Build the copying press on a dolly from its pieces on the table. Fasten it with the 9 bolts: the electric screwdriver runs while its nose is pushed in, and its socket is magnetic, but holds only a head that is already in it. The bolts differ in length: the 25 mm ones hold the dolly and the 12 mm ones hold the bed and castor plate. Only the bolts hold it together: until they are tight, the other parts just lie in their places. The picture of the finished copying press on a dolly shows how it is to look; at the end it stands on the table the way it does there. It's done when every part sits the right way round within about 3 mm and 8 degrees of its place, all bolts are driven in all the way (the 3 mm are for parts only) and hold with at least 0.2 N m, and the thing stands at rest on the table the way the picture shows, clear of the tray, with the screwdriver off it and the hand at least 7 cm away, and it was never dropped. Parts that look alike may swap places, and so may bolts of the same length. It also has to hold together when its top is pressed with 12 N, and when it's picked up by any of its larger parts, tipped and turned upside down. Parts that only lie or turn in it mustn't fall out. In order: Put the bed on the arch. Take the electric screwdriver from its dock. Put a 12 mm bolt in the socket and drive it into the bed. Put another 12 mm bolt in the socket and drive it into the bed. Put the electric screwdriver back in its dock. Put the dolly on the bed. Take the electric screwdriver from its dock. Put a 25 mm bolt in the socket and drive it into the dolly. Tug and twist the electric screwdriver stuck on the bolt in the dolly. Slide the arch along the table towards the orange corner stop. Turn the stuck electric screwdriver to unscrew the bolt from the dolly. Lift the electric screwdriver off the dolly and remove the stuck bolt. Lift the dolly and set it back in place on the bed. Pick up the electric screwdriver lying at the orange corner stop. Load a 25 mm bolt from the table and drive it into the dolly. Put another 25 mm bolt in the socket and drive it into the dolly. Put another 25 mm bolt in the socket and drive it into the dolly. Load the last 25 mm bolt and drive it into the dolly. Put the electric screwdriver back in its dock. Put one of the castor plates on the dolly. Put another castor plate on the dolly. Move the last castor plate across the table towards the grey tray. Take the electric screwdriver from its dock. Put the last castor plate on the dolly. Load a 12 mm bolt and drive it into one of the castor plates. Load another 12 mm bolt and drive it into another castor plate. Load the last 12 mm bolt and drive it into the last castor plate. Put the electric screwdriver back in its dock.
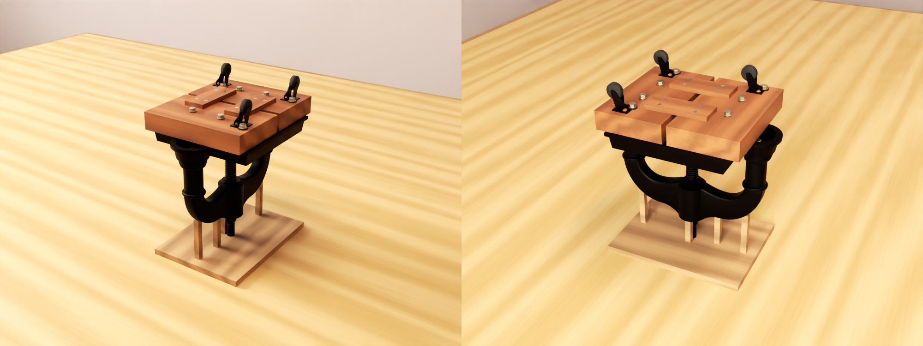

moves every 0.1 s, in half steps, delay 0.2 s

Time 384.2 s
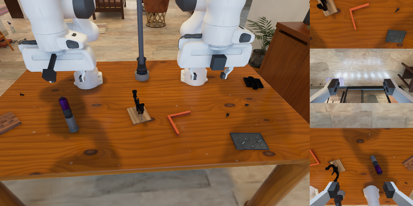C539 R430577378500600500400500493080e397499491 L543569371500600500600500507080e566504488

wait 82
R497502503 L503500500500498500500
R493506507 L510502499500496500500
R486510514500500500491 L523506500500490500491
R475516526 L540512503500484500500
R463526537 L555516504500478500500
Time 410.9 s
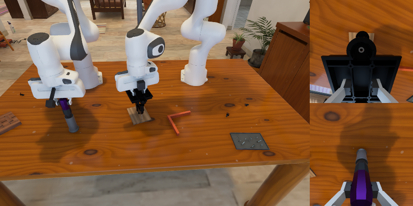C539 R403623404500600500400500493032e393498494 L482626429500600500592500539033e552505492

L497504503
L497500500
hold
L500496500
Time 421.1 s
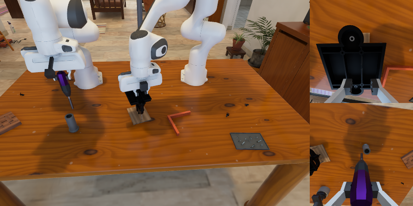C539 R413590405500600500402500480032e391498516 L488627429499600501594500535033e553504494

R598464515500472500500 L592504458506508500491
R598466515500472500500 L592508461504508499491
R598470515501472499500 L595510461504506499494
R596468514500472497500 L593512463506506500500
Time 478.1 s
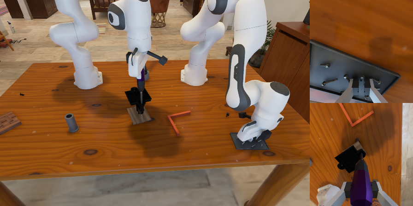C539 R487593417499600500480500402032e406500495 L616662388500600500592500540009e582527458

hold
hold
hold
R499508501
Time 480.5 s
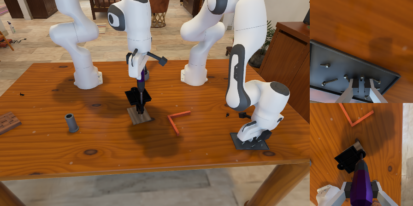C539 R487594417500600500480500402032e406500494 L616662388500600500592500540009e582527458

hold
R500508500
hold
hold
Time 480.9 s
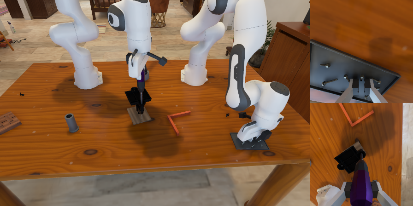C539 R487594417500600500480500402032e406500494 L616661388500600500592500540009e582527458

hold
hold
hold
hold
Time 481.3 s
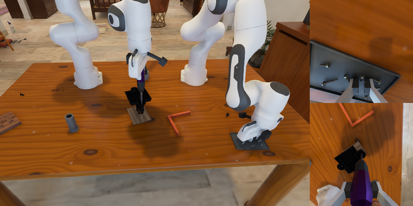C539 R487595417499600500480500402032e406500494 L616662388500600500592500540009e582527458

hold
hold
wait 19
R500502500 L500502500
R500498500 L500502500500500500496
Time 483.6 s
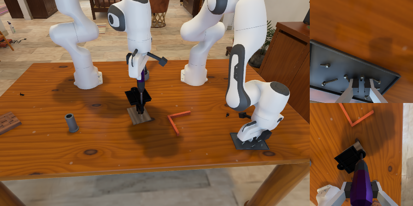C539 R487595417500600500480500402032e406500494 L616661388500600500592500540009e582527458

hold
R499502501
L500500500500500500497
hold
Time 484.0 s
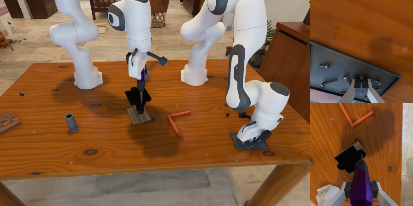C539 R487594417500600500480500402032e406500495 L616662388500600500592500540002e582527458

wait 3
R500506500
hold
R499508499
R499508499
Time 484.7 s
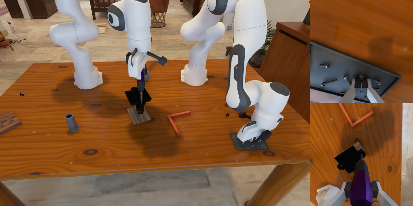C539 R487594417500600500480500402032e406500494 L616662388500600500592500540001e582527458

hold
R500508500 L500496500
L500492500
L500484500
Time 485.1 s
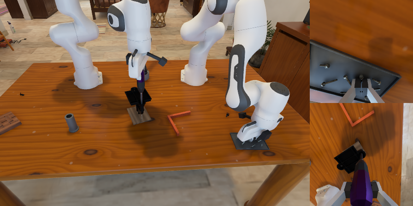C539 R487595417500600500481500402032e406500494 L617662388500600500592500540001e582527458

L500480500
L500480500
L500486500
L501492501
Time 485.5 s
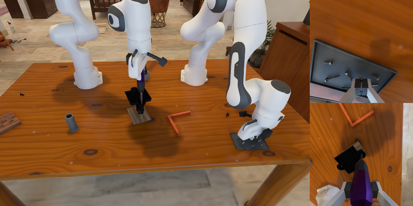C539 R487595417500600500480500402032e406500494 L616659388500600500592500540001e581525459

hold
L500500500
hold
hold
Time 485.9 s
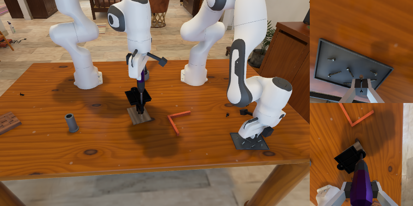C539 R487595417500600500480500402032e406500494 L617657388500600500592500540001e581524460

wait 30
L500498500
R499504501 L499494501
R499502501 L494488503503498503500
R500496500 L486478503507496507500
R501488499 L476466504511496511500
R504474501 L462458510516494518500
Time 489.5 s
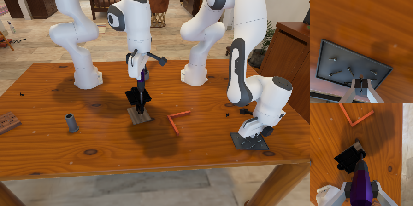C539 R487594417500600500480500402032e406500495 L616656388499600501591501541001e581523461

R510456501 L451454516520492523500
R521442501 L439456519524490524500
R530438501 L431460519526490525500
R547432504 L424464520527492527500
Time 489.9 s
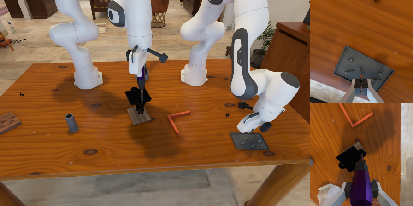C539 R488590418500600500480500402032e405499496 L608647390487599511589507546001e580518465

R559432505 L421468523530492527500
R567438507 L420470522530492527500
R572444507 L420470522528492525500
R579456508 L421472523528490525500
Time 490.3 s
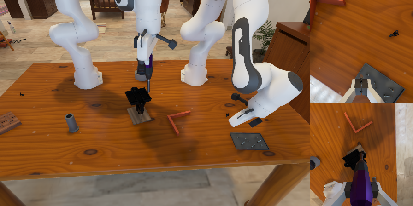C539 R499574418499600500480500402032e408500493 L591639395466589530583513555001e579516468

R579468508 L422474524531492525500
R574488508 L422476524531492525500
R567500507 L422476524530492524500
R550512504 L421478526530494524500
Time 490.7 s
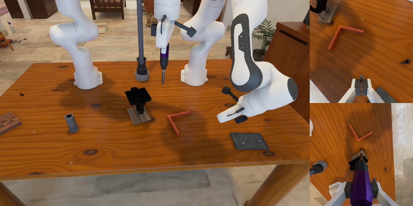C539 R515566420499600500480500402032e416504485 L574633400450574544577514563001e578517467

R534514503 L422478527533494524500
R517512503 L422476527533494524500
R507508501 L425474524531494522500
L425476527531496522500
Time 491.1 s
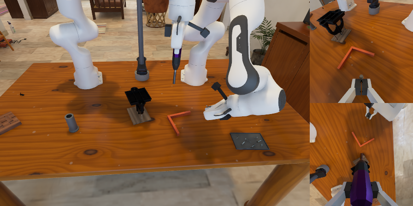C539 R524568421499600500480500402032e421507481 L559628405438557554571512569001e578519465

R500502500 L428476530531496522500
L428478530531496522500
L429478529530498521500
L435480531526498517500
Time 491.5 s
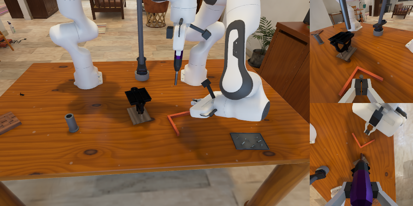C539 R525569421500600500480500402032e421508480 L543623411429533562567507574001e577521462

L445482530518498513500
L458488526513498510500
L470492521509500506500
L482494516
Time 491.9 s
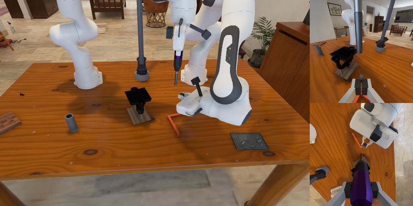C539 R525570421500600500480500402032e421508480 L528618418425511565566501575001e575523460

L489496509
hold
hold
hold
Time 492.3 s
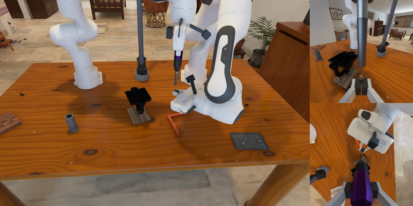C539 R525570421500600500480500402032e421508480 L525617421425508565566500575001e574522461

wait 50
L500500500500500500509
hold
hold
hold
hold
hold
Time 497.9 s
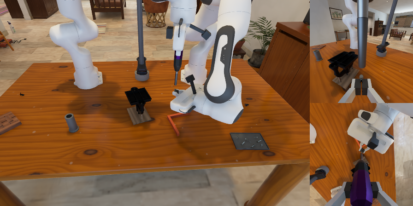C539 R525570421500600500480500402032e421508480 L525617421425508565566500575002e574522461

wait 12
R500500500
R500504500
R499510499
R499516499
R499518499
R500516500
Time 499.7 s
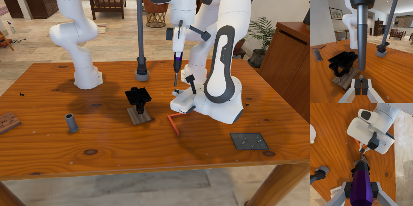C539 R525572421500600500480500402032e421508480 L525617421425508565566500575002e574522461

R500512500
R500510500
R501508499
R501508499 L500498500
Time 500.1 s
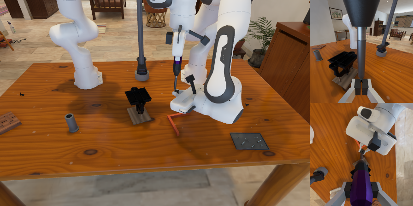C539 R525575421500600500480500402032e421508480 L525617421425508565566500575002e574522461

R500510500 L500496500500500500509
R500510500 L500496500
R499510499
R499510499
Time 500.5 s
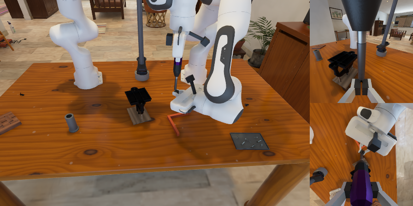C539 R525576421500600500480500402032e421508480 L525617421425509565566500575002e574522461

hold
hold
R499500501
R499494501 L500498500
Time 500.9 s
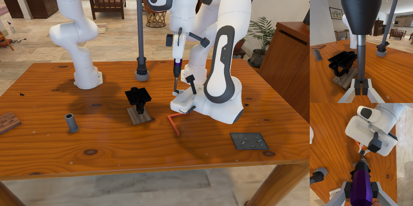C539 R525577421500600500480500402032e422508479 L525617421425508566566500575003e574522461

hold
hold
hold
hold
hold
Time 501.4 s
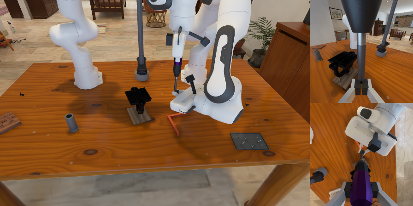C539 R525576421500600500480500402032e421508480 L525617421425508565566500575002e574522461

hold
hold
hold
hold
hold
R500498500
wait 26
L500498500500500500514
L500500500500500500513
R500498500
hold
hold
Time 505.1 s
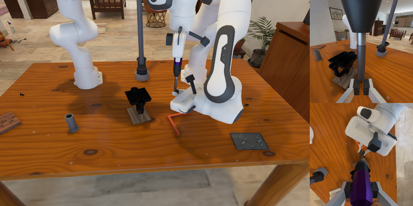C539 R525576421500600500480500402032e421508480 L525617421425508565566500575013e574522461

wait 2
R500494500 L503500500
R500492500 L507502496
R494486503 L517506489499500499500
R489480506 L527508481497500497494
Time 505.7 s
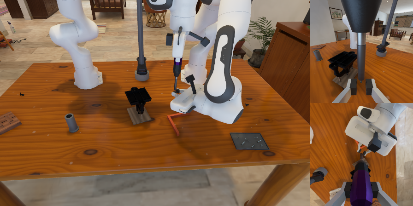C539 R525575421500600500480500402032e421508480 L525617421425508565566500575015e574522461

R477472511 L537512474493500493500
R463472517 L546518470487500487500
R449474523 L555520467482500482500
R437482530 L562520466479500479500
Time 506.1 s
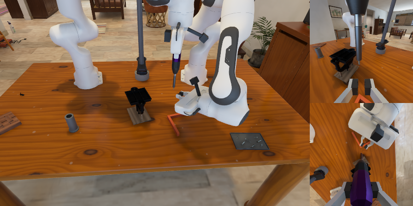C539 R522571422500600500480500402032e417505484 L531619417425514565566500575008e576524460

R427492534 L566520467476500476500
R422504539 L572522470473500473500
R421512540 L573522471473502473500
R420516539 L572524470474502472500
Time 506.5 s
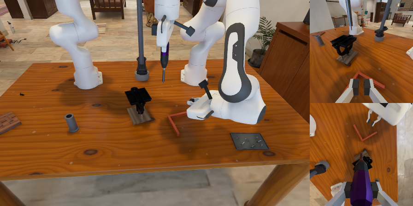C539 R510569428500600500480500402032e410501494 L544623410428533562566502575008e577522461

R421522537 L572524473474502472500
R425528536 L573522474473502473500
R432536534 L573524474473502473500e492486514
R441540531 L572526473474502472500
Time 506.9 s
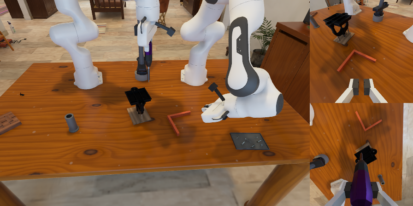C539 R493573437500600500480500402032e400498510 L559628404438557554567503574008e578520464

R452544526 L571526471474502472500
R463540520 L575526473474502472500
R476534513 L572528476474502472500
R487526507 L572530476473502470500
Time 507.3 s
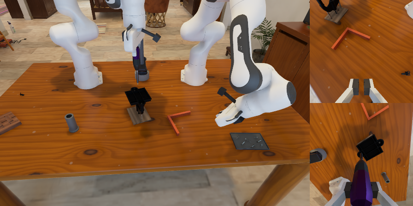C539 R480582443500600500480500402032e393499520 L575634398452577542569504572008e577518466

R493520501 L571532474473502470500
R497514500 L572532476474502472500
R500510500 L569536476474502472500
R500508500 L566542478474502472500
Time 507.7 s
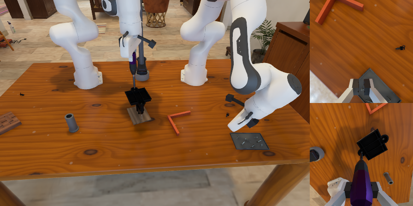C539 R476589445500600500480500402032e392499521 L593640391472593525571503570008e577517466

R500508500 L558546481476502473500
R499506499 L548548486479502476500
R500504500 L534546488483502480500
R500502500 L523542494487502485500
